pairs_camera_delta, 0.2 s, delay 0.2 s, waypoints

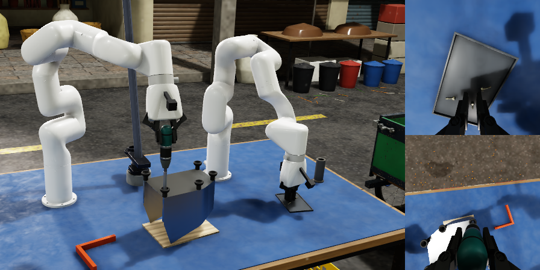R -108 2 1465, 9 100 -2, -94 8 -32, 34. L 341 230 1921, -5 94 34, -82 16 -55, 13. Camera 882, 5 -94 -34

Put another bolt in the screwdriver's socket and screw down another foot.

R: position x=+1 y=-1 z=+0 rotation rx=+0.0 ry=+0.1 rz=+0.1 grip=-34 | L: position x=-7 y=-10 z=+8 rotation rx=+0.0 ry=+0.1 rz=+0.0
